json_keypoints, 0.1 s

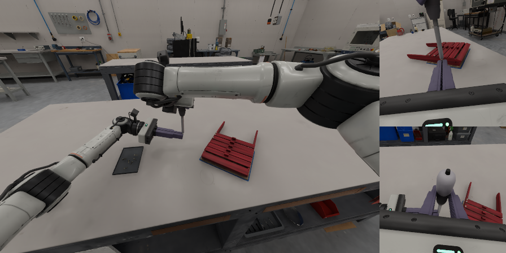R 611 47 229, 81 -14 -57, -17 -98 0, 30. L 600 61 86, 1 -98 -19, -100 -1 0, 2. Base. Camera 158 3 446, 82 3 -57, 4 -100 0
{"right": {"points": [513.3, 64.5, 297.0, 614.9, 71.5, 228.9, 606.3, 22.7, 229.0]}, "left": {"points": [599.1, 178.5, 108.9, 589.0, 60.7, 85.7, 610.6, 60.8, 85.7]}, "base": [0.0, 0.0, 0.000]}

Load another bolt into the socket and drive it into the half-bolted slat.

{"right": {"points": [513.8, 64.7, 295.4, 614.8, 66.8, 227.7, 607.9, 27.8, 227.8]}, "left": {"points": [598.7, 178.7, 109.6, 589.2, 60.8, 87.2, 609.2, 60.9, 87.2]}, "base": [0.0, 0.1, 0.000]}
